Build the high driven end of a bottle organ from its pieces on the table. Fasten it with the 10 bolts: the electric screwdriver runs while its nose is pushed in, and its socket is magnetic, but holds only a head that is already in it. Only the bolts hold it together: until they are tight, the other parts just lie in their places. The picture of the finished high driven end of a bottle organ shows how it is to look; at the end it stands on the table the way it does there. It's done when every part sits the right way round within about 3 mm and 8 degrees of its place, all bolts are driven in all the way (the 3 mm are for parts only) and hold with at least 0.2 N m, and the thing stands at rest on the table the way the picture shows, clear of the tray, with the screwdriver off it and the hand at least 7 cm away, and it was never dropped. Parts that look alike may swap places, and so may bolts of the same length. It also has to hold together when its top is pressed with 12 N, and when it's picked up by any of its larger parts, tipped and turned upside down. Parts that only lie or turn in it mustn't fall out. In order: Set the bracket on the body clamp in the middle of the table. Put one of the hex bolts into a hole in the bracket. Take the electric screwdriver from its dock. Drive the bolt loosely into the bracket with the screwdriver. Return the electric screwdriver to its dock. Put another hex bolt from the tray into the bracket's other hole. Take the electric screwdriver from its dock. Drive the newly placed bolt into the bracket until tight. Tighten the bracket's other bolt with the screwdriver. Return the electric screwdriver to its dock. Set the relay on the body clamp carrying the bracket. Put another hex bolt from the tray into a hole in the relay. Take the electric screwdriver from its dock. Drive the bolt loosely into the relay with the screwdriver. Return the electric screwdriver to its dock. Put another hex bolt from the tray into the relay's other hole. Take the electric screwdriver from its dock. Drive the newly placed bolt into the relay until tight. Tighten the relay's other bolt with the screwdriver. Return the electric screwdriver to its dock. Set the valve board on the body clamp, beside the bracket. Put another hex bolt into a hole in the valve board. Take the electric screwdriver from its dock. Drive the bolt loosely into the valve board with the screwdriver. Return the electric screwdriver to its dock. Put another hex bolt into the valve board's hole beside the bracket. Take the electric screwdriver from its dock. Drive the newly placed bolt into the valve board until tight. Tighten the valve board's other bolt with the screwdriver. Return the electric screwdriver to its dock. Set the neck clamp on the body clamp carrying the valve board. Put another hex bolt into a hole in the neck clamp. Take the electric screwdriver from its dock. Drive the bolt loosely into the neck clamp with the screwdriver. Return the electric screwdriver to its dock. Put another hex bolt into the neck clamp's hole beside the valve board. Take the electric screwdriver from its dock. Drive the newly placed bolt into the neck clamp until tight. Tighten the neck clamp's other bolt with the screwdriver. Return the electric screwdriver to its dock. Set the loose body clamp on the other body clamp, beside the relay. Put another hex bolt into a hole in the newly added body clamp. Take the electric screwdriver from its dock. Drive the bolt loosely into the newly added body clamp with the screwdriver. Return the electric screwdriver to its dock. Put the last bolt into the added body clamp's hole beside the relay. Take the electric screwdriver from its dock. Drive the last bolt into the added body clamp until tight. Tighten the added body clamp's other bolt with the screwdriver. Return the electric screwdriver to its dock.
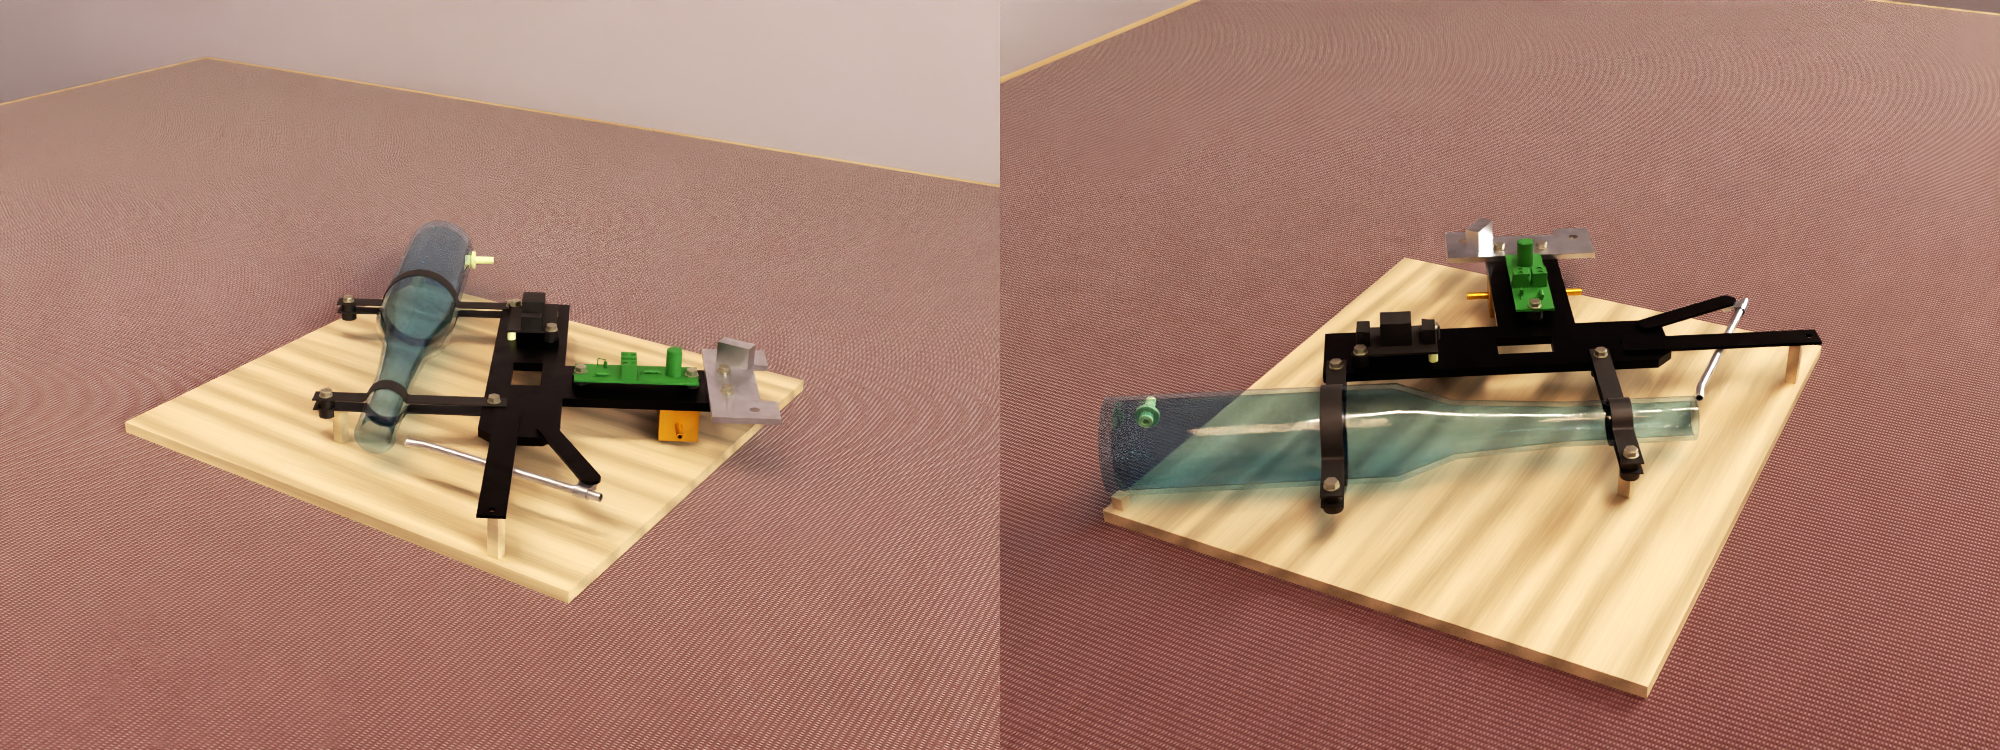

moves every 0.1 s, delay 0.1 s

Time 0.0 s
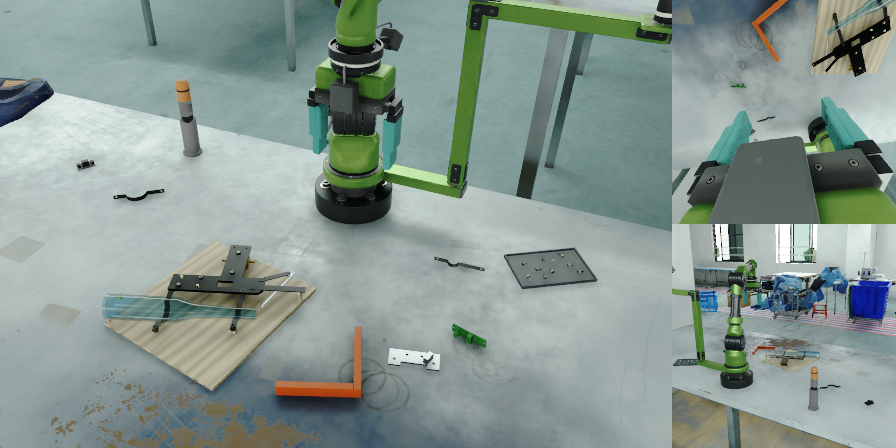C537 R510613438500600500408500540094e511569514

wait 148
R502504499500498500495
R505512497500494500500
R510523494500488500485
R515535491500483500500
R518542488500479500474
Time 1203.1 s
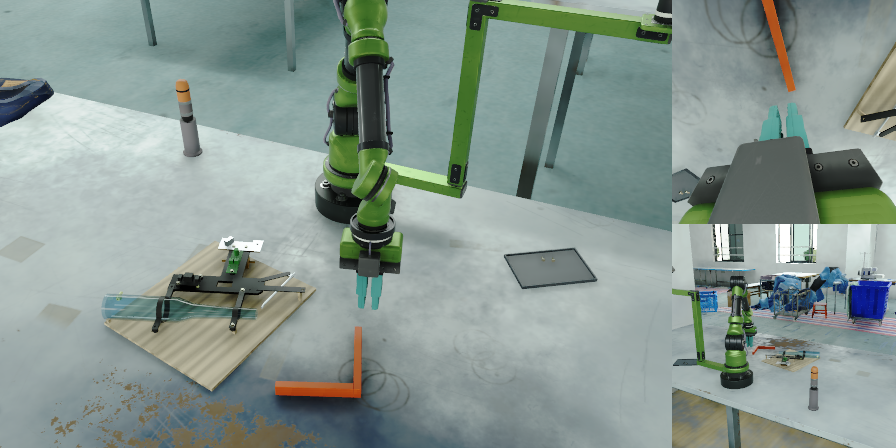C537 R517683437499600493401500513011e514575499

R548503511499501500500
R549503513
R550503514499501500500
R550502516498501500500
R550500517
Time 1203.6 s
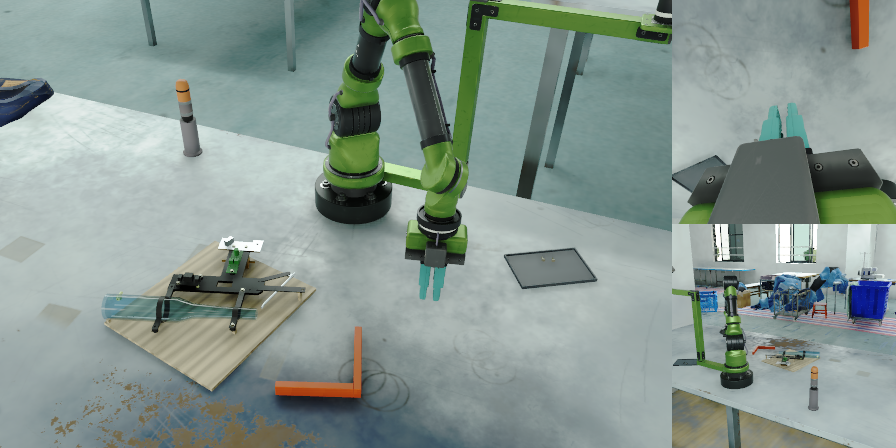C537 R543685444498600491401499514011e523574502

R549500519
R547501520499501500500e513502501
R546502521e509503497
R546502521498501499500e509505494
R546503522e510507492
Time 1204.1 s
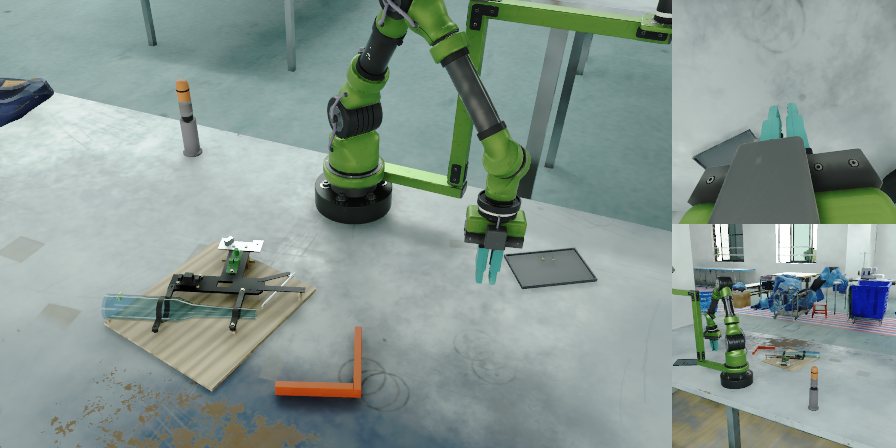C537 R571685456497599488401499516011e531575503

R545502522499501500500e512509490
R543502524499501500500e513510489
R542501525498501500500e514511489
R540501526e514512489
R538501526e515514488
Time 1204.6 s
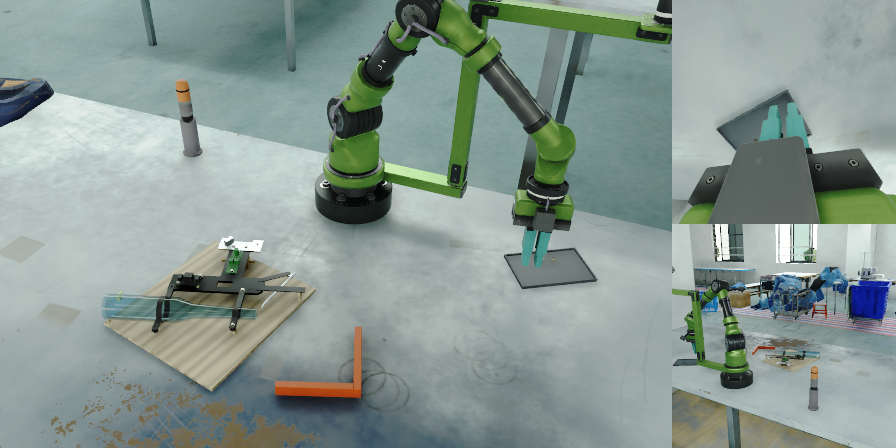C537 R592686467497599485401499517011e538580498

R533504523499501500500e515515488
R525507518e514514489
R517510512e511512491
R509511507e507510492
R503509503
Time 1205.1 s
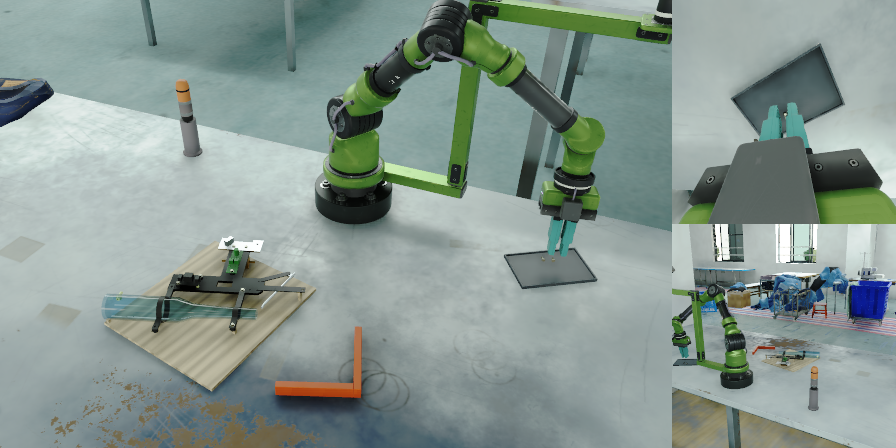C537 R608690479496599484402499518011e546588493

R500505501
R500502500
hold
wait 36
R500505500499500500500
R501509500
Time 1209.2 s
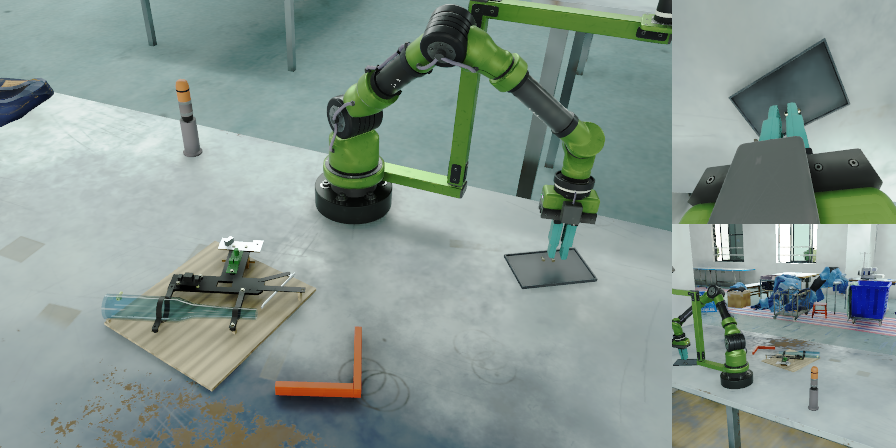C537 R608691479496599484402499518011e547589492

R501510500499501500500
R500508500
hold
hold
hold
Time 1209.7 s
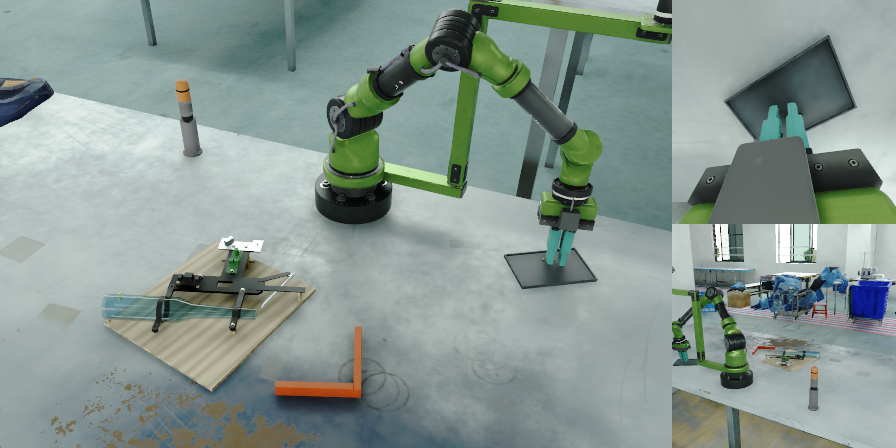C537 R608695479496598483402500519011e549591491

hold
Re502498504
hold
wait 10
R500503500500501500500
R500506500500503499500
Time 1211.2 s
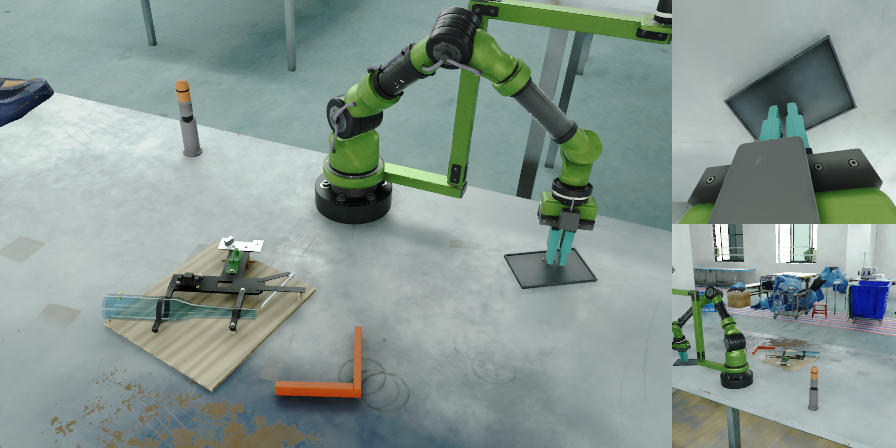C537 R608695479496598483402500519011e550591492

R500506500
R500504500500501500500
R499503500
R499502500500500500488
hold
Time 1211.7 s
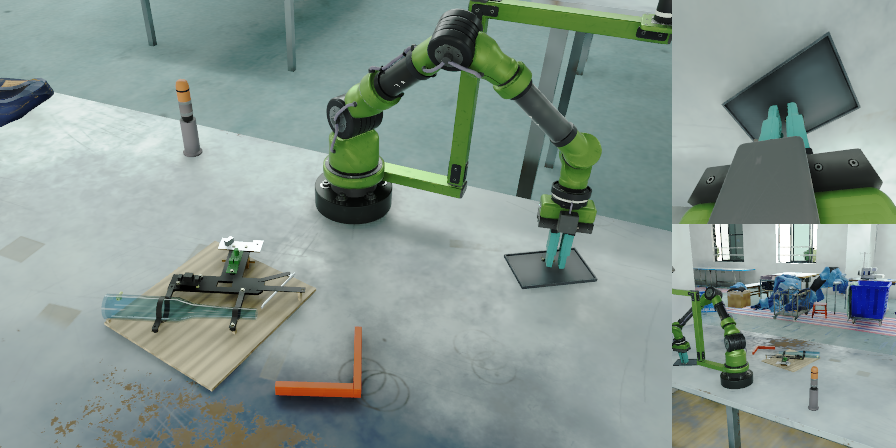C537 R608697479496598483402500522011e550591492

hold
hold
hold
R500501500
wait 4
Re503499505
hold
